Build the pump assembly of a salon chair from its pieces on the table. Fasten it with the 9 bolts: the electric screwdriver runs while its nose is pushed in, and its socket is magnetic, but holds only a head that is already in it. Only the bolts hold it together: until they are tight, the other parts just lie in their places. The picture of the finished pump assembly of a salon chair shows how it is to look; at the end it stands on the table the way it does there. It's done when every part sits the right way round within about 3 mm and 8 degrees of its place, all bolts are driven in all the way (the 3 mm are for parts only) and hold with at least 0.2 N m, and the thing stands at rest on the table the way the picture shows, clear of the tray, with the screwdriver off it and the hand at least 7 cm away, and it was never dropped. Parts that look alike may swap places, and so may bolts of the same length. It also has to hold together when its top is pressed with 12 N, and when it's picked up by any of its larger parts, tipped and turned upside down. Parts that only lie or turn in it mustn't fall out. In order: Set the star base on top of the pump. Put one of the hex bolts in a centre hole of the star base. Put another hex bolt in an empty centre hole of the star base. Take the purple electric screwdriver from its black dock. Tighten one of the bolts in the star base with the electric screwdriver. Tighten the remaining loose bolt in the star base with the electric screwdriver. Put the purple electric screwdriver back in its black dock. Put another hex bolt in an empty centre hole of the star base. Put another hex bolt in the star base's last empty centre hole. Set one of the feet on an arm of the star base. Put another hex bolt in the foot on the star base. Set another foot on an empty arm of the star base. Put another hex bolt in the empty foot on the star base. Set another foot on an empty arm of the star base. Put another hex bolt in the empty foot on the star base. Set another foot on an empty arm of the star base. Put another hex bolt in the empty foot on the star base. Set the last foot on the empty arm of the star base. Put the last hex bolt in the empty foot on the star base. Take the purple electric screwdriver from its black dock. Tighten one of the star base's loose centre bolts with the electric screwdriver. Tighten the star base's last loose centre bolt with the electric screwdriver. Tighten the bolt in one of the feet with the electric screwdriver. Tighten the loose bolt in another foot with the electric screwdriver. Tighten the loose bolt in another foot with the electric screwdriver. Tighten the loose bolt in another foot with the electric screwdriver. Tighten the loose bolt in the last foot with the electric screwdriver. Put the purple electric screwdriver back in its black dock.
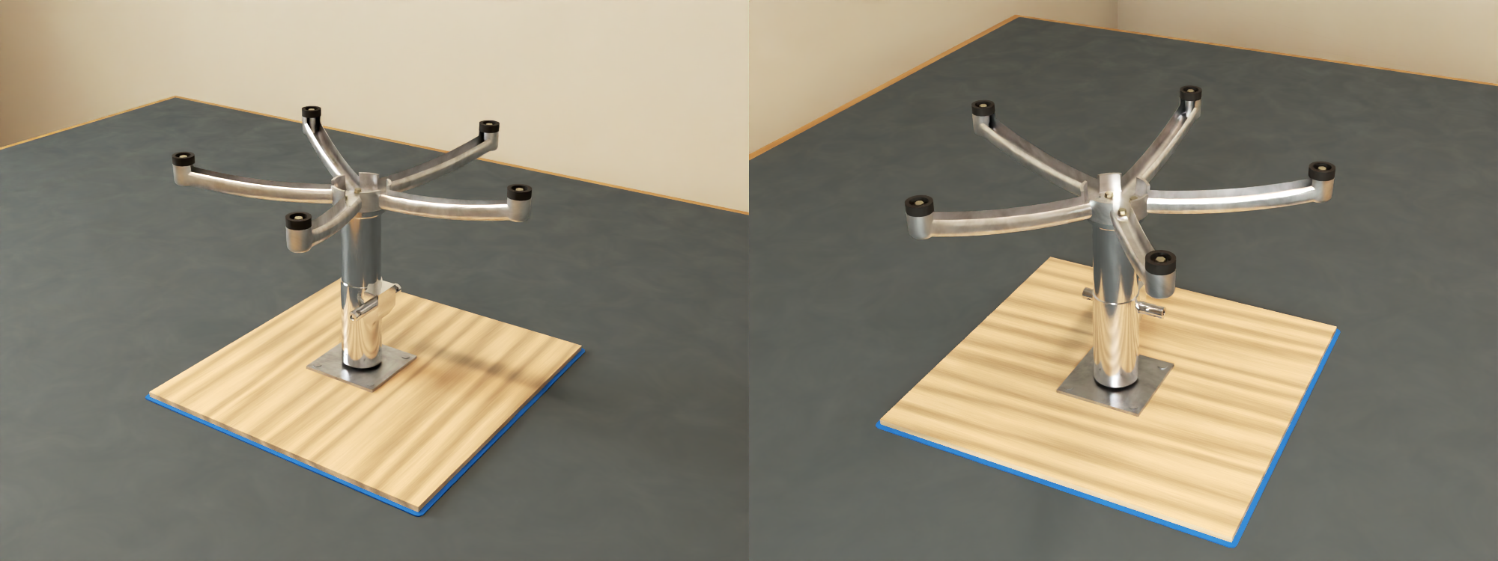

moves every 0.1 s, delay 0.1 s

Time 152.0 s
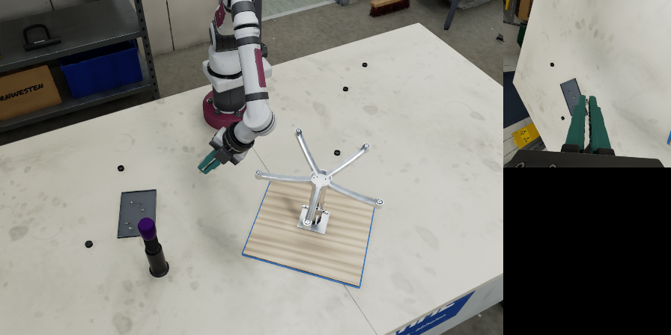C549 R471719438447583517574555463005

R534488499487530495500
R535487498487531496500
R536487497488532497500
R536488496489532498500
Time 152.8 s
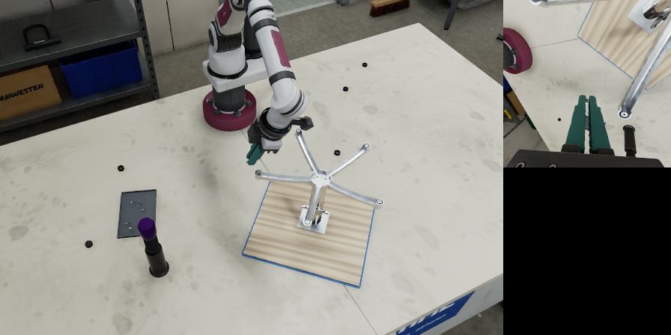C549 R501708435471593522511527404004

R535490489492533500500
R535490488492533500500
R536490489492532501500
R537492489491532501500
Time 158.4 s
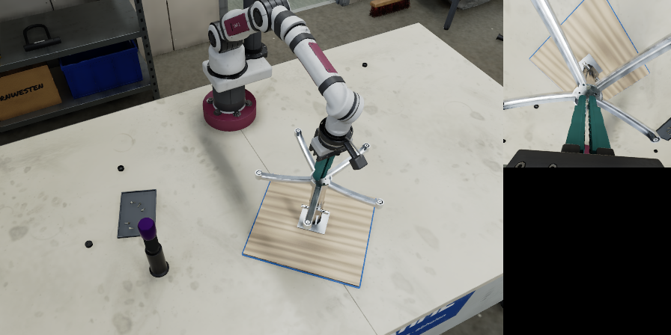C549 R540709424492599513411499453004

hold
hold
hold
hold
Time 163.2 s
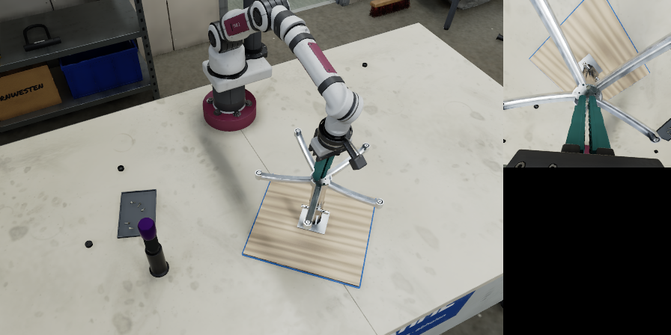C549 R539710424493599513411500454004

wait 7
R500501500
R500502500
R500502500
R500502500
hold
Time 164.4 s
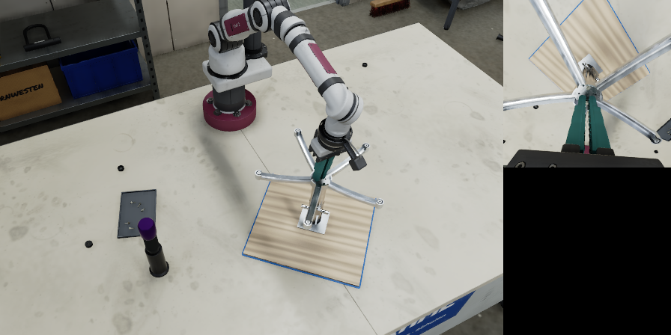C549 R539710424493599513411499454004

R500501500500500500514
R500500500500500500504
hold
R502500501
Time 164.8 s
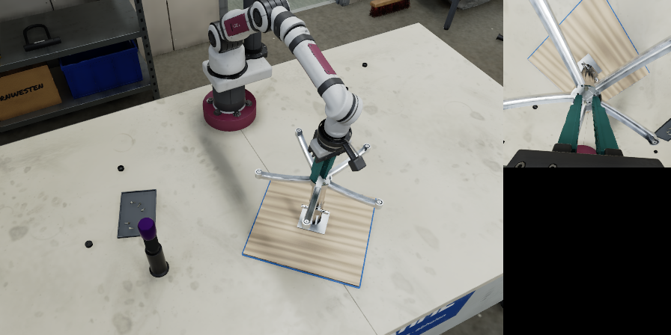C549 R539710423492599513411499454017

hold
hold
hold
hold
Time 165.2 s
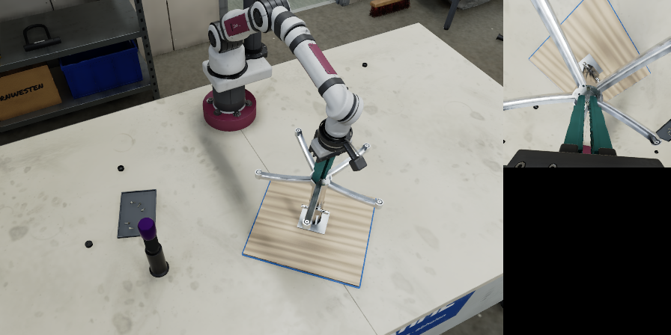C549 R540710424493599513411500454007

hold
hold
hold
hold
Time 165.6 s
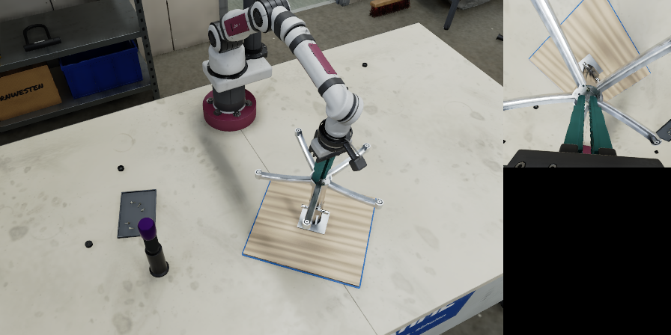C549 R540710424493599513411500454007

hold
hold
R501500498
R501499497
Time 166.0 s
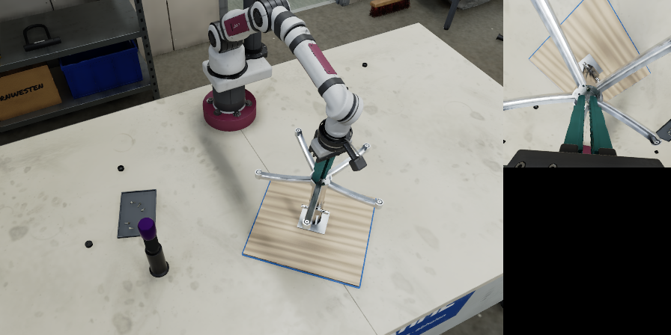C549 R540710424493599513411500454007

R501498497
R501496498
R500493499
R500490499
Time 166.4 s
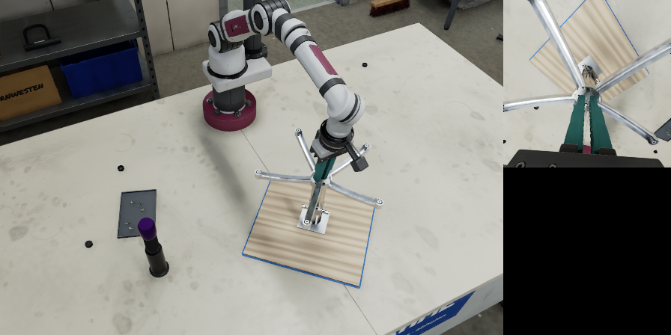C549 R540709422493599513411500453007

R498485498
R495481498498500499500
R487481497496499497500
R478482494494498495500
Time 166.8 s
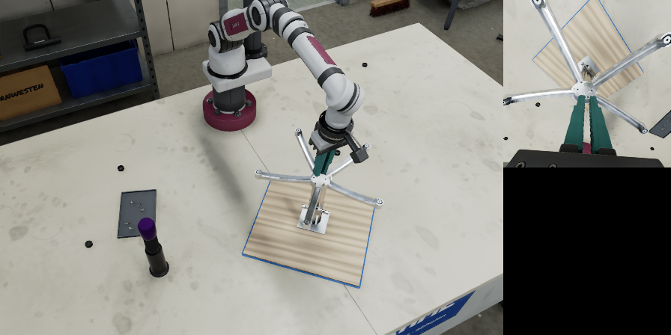C549 R538702422494599511412500453007

R469485491491497493500
R461489489488497492500
R456493488487497491500
R455495488486497491540
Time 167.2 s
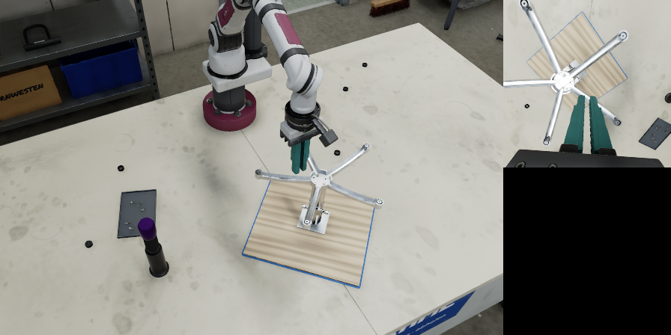C549 R524697418505600496414503450007

R454495488486497490500
R454495488486497490500
R453496487486497491500
R453496487486497491500
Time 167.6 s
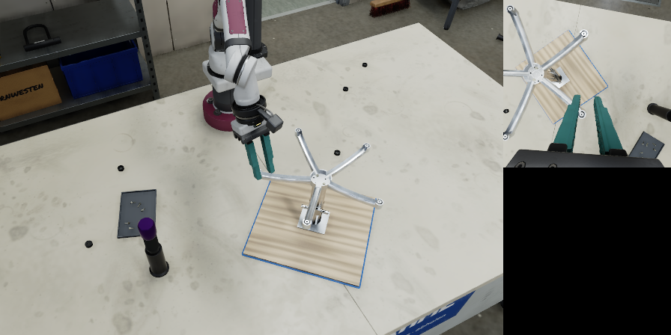C549 R504695412521595476417505445030

R453496487487497491500
R454495487486497491500
R454496488486497491500
R454497488486497491500
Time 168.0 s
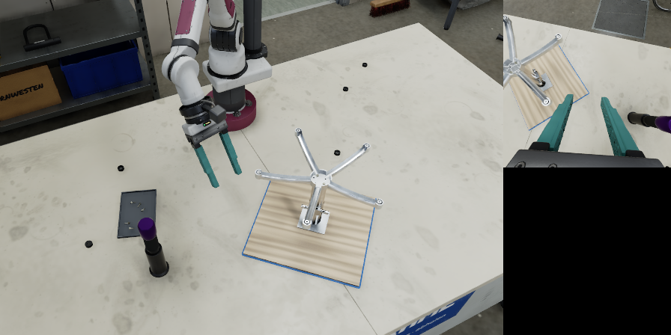C549 R484693407536584459420505441047

R454497488486496491500
R455497488486496491500
R454498488486497490500
R453499487486497490500
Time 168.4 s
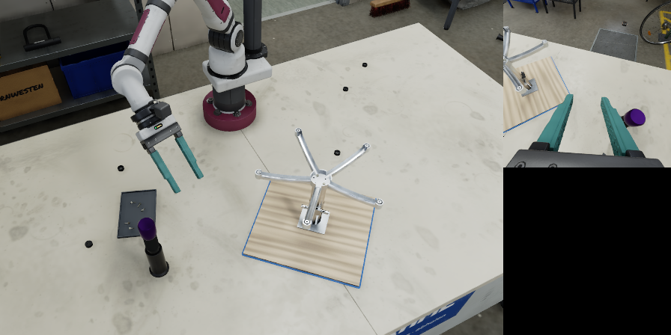C549 R464691402549568446424504435047

R453501487486497491500
R455504488486497491500
R461512489487498491500
R467521491489498493500
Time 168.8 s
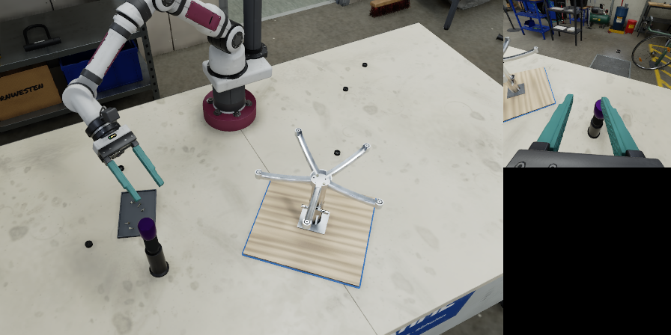C549 R444693397560549437427501431047

R477531494492499495500
R486538496495500496500
R495541497498500498500
R501541498
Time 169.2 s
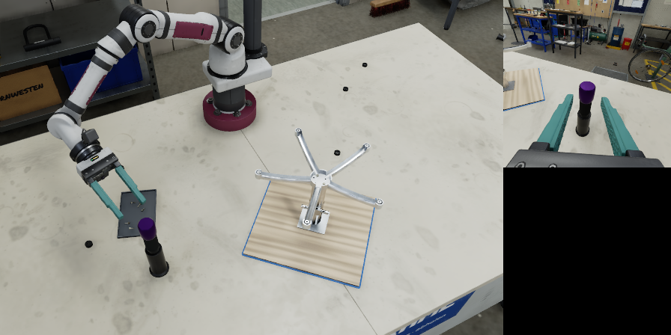C549 R435706395565537434429499430047

R504535497
R505526496
R505516496
R503509497
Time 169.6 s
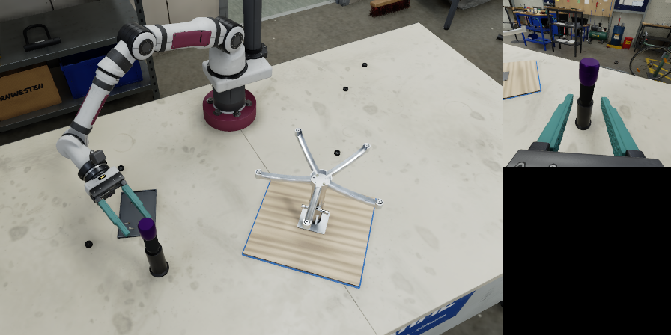C549 R437719393565537434429499430047

R502504498
hold
R500500500
hold
hold
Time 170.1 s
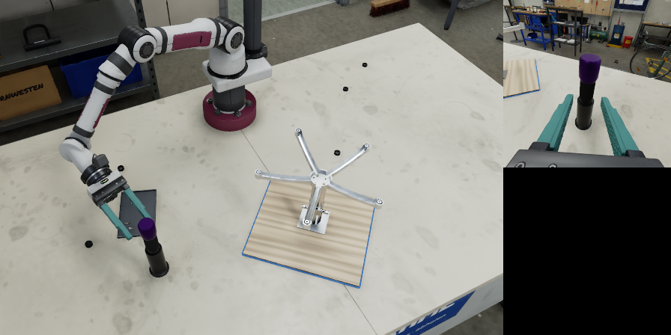C549 R437721393565538434429499430047

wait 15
R502501498
R504503496
R508506492
R513508487
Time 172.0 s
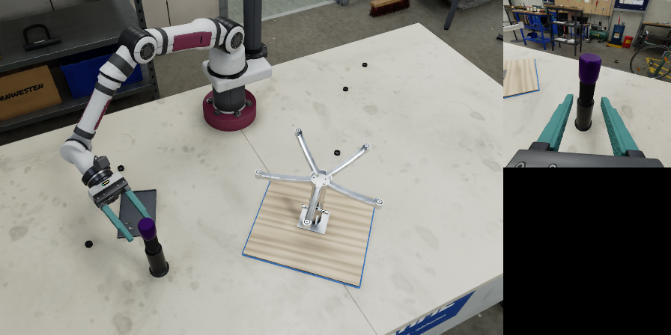C549 R438722392565538434429499430047

R517510484
R518510483
R515509485
R511506488
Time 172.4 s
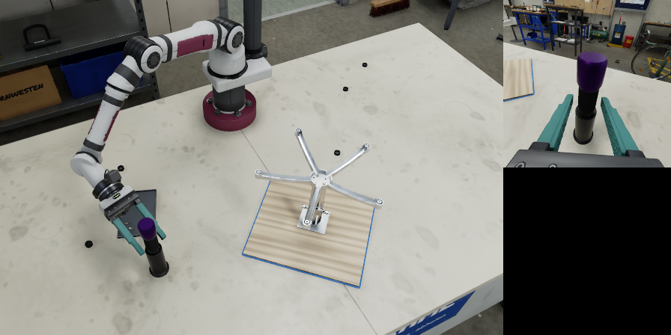C549 R446726385565538434429500430047

R508504492
R504503496
R502501499
hold
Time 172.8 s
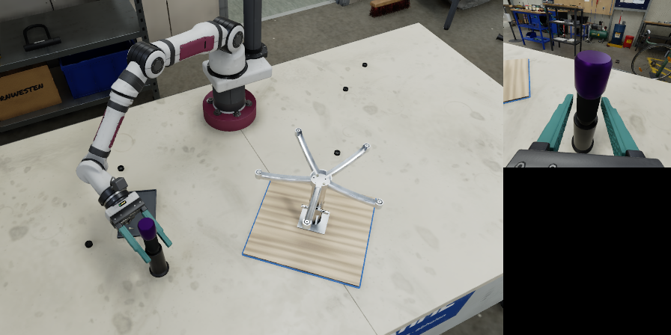C549 R448728382565538434429499430047

R501499500
R500499499500500500460
R500499500500500500460
R500500500500500500460
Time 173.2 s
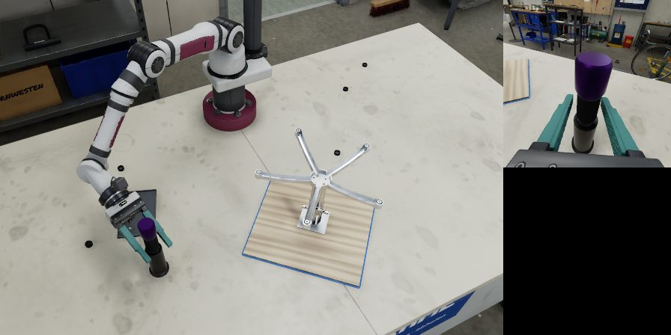C549 R449727382565538434429499430043

R500500500500500500464
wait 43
R500499500
R500496500
R500491500
R500483500
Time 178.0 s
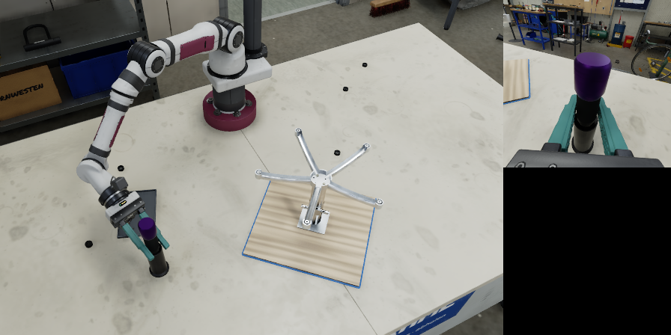C549 R449727382565538434429499430031

R500476500
R500472500
R500470500
R500469500
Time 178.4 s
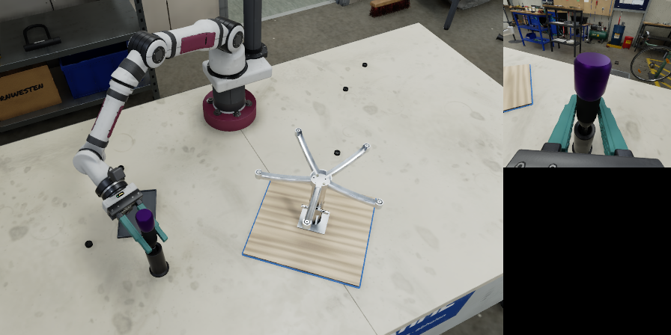C549 R449718382564538434428499430031

R503469501
R509471501499499500500
R518474501499497500500
R530477502500495499500
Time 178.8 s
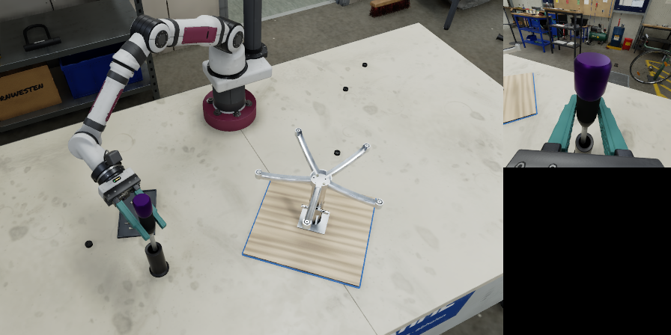C549 R450705382565538434429499430031

R539480504500493499500
R546483506500492500500
R549484507500491500500
R550484508500491500500
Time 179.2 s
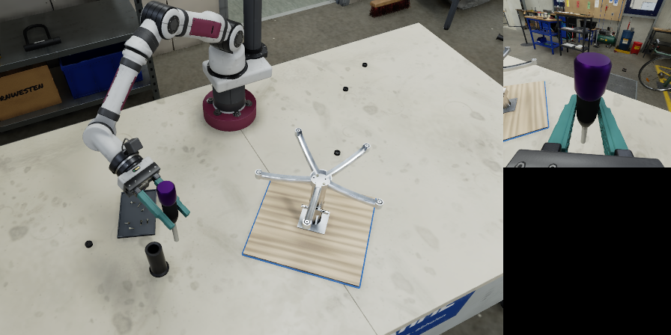C549 R466697384570538439435499424031

R549485509500491499500
R549486512500491499500
R548486515500491500500
R548486517500490500500
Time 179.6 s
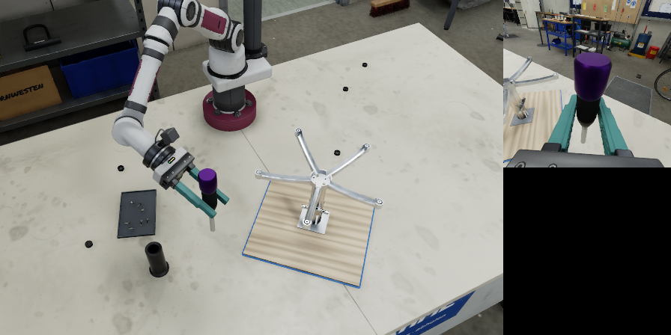C549 R487691387577537448444499417031

R548486518500490499500
R548486520500491499500
R547486522500491500500
R546486524500490500500
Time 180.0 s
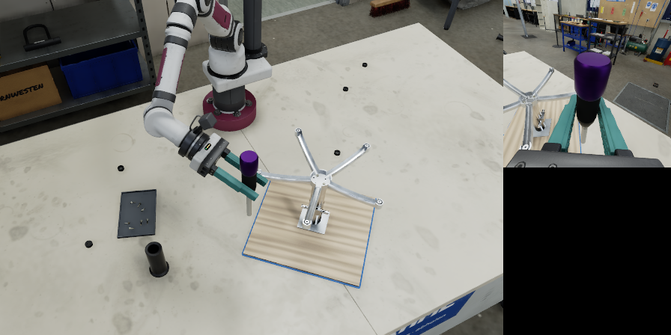C549 R507685395583537458455499411031

R545486526501490499500
R544486528501490499500
R543487530500490500500
R541489533500490500500
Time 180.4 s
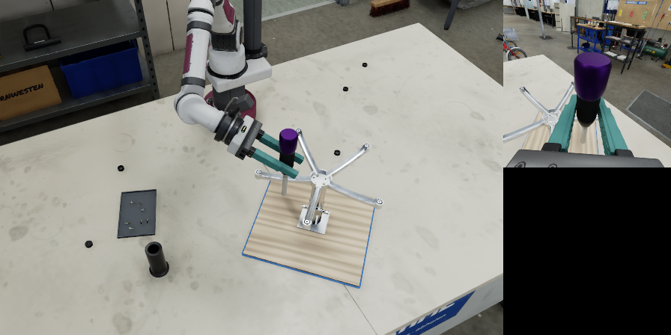C549 R527679406588537470468499405031

R538493533500490500500
R532499529500491499500
R524504523500493499500
R516509516500495500500
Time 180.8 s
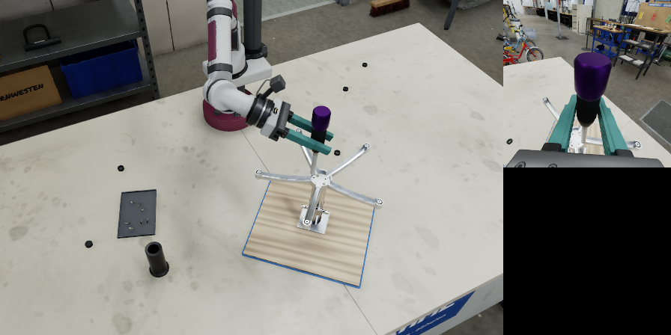C549 R543676419591538481480499402031

R509511509500497500500
R503510504
R500507501
hold
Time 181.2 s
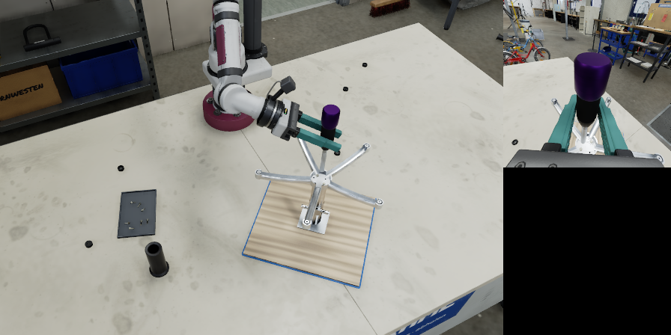C549 R547680424592537485485499401031

R500501500
hold
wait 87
R500500500
R499502500
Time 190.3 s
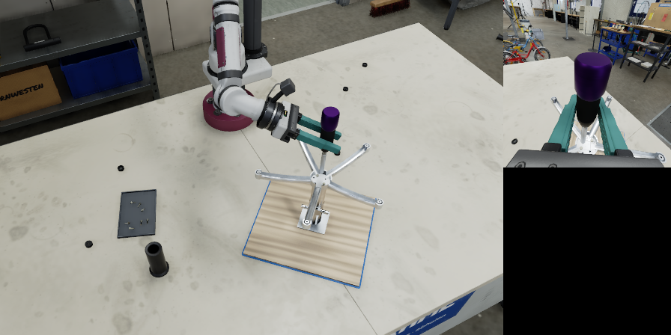C549 R547681424592537485485499401031

R498503501
R497504502
R497504502
R497504502
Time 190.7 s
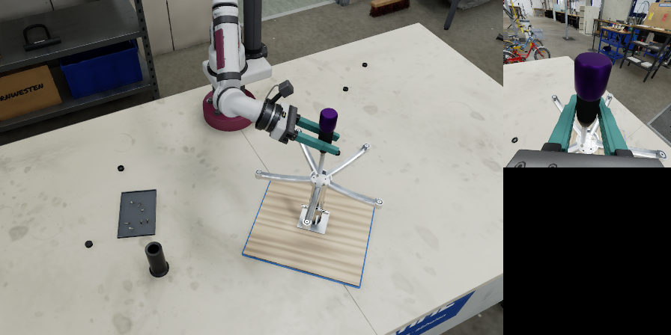C549 R546683424592537485485499401031

R498504501
R499504500
R499503500
R499502500
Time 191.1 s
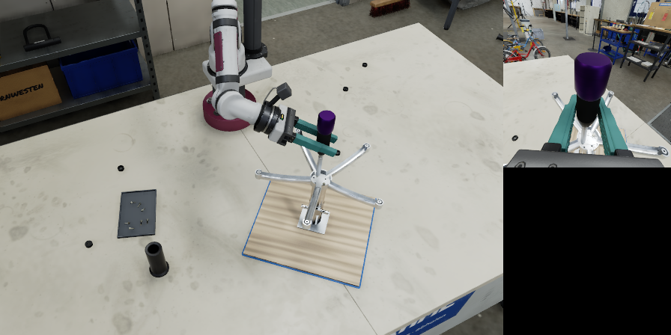C549 R546685424592537485485499401031

R499502500
R500503500
R500503500
R500503501
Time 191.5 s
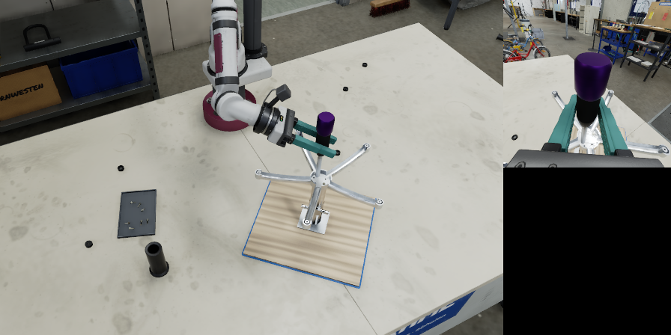C549 R545686424592537485485499401031

R500503501
R500503500
R500503500
hold
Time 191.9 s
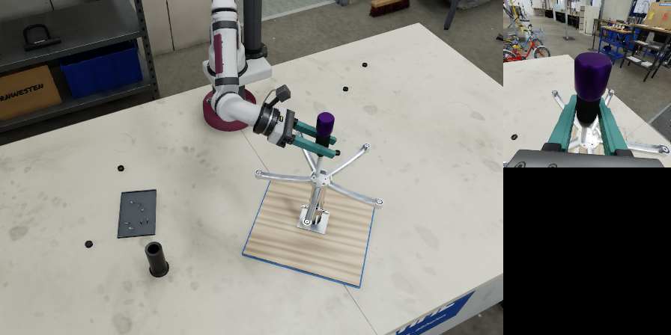C549 R545686424592537485485499401031

hold
R500503501
hold
R500503500
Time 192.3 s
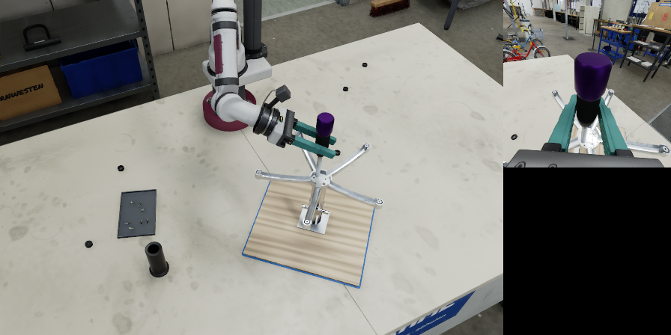C549 R545686425592537485485498401031

R500503500
hold
R500503500
hold
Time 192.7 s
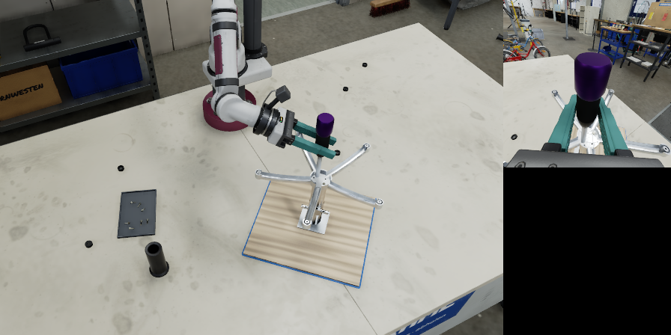C549 R545687424592537485485499401031

R500503500
hold
R500504501
hold
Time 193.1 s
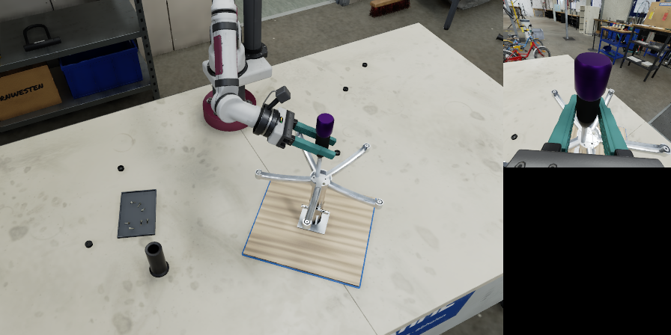C549 R545687424592537485485499401031

hold
hold
hold
R500504500
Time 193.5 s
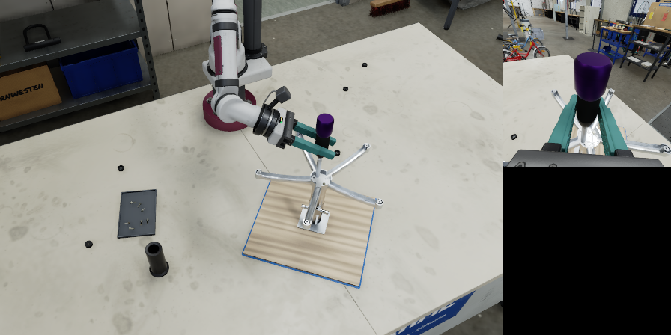C549 R545687424592537485485498401031

hold
hold
hold
R500504501
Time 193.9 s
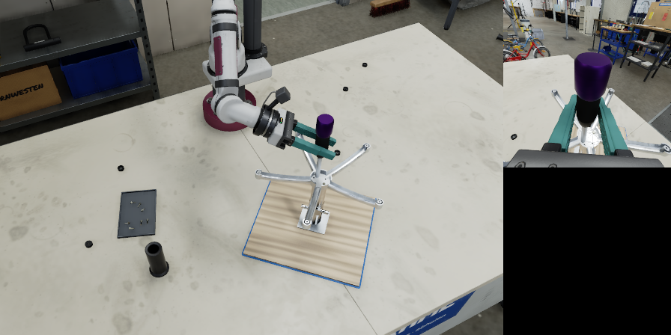C549 R545687424592537485485499401031

R500504500
hold
hold
hold
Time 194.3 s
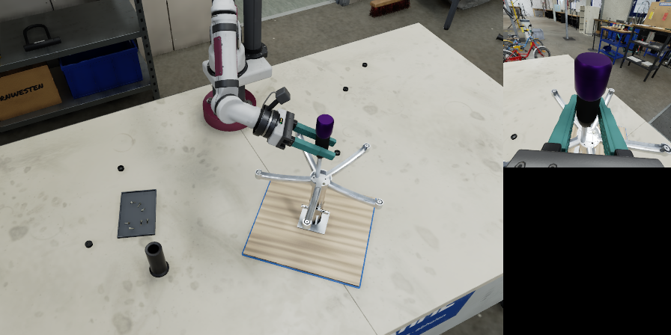C549 R545687424592537485485499401031

hold
hold
hold
hold
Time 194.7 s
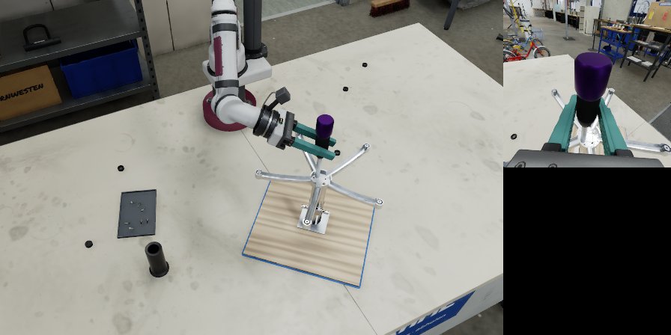C549 R545687424592537485485499401031

hold
hold
hold
hold
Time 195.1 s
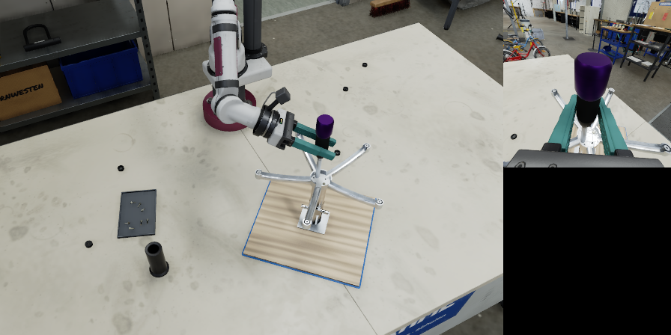C549 R545688424592537485485499401031

hold
hold
hold
hold
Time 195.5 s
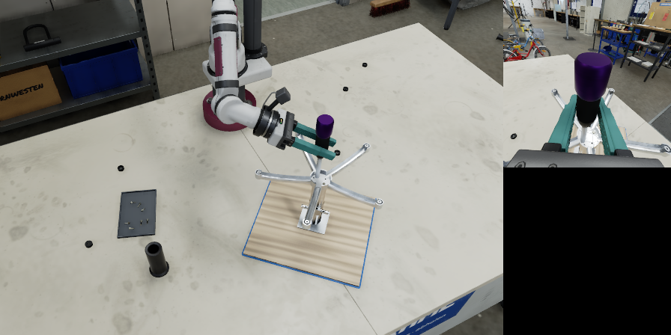C549 R545688424592537486486499401031

R499503500
hold
hold
hold
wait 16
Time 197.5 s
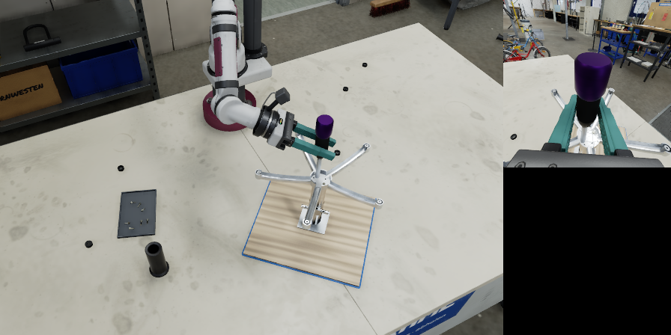C549 R545688424592537485485499401031

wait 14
R500502501
R500500501
R500496500
R500491500
R502487496
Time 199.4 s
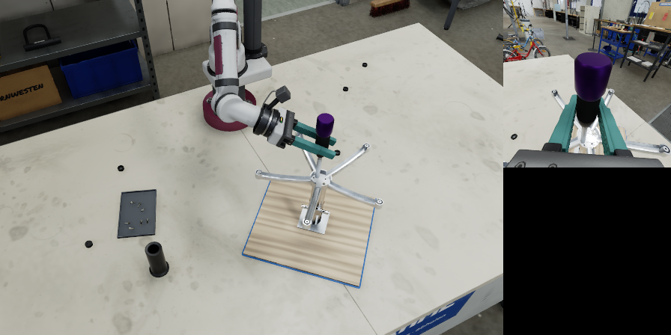C549 R545686424592537485485499401031

R505484491
R509487486
R511492485
R508498488
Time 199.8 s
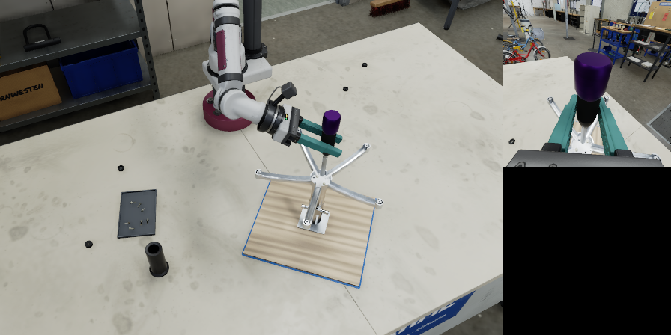C549 R548681420592538486485499401031

R505502492
R503503496
R501501498501500500500
hold
